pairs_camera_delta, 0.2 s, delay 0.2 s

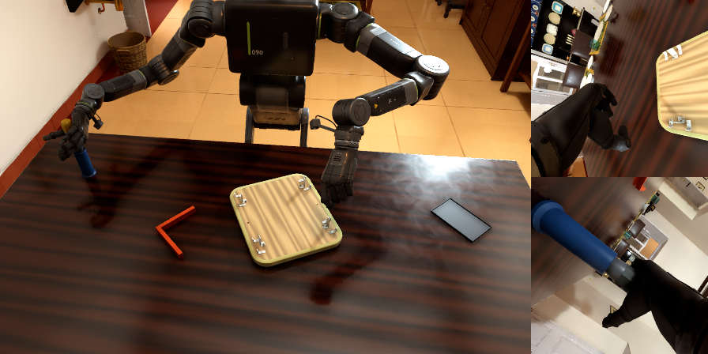R -652 -94 1261, -72 56 -42, 70 57 -43, 94, tips 15 -7 124, 22 101 126, 4 103 126, -13 101 123, -28 96 107. L 190 59 1033, 28 82 50, 59 -55 59, 28, tips 16 -17 107, 16 -77 108, 6 -43 74, -10 -40 66, -21 -39 60. Base. Camera 943, -1 -73 -68

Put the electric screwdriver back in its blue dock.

R: position x=+5 y=-4 z=+3 rotation rx=-0.1 ry=+0.1 rz=+0.1 grip=+2 thumb thumb_x=+0 thumb_y=-5 thumb_z=-2 index index_x=+0 index_y=+4 index_z=-2 middle middle_x=-1 middle_y=+3 middle_z=-1 ring ring_x=+0 ring_y=+6 ring_z=-1 little little_x=+0 little_y=+9 little_z=-5 | L: position x=+0 y=+0 z=+0 rotation rx=+0.1 ry=+0.0 rz=+0.0 grip=+1 thumb thumb_x=-1 thumb_y=+1 thumb_z=+1 index index_x=+0 index_y=+0 index_z=+0 middle middle_x=+0 middle_y=+0 middle_z=+0 ring ring_x=+0 ring_y=+0 ring_z=+0 little little_x=+0 little_y=+0 little_z=-1 | base forward=+0 left=+0 turn_left=+0.0
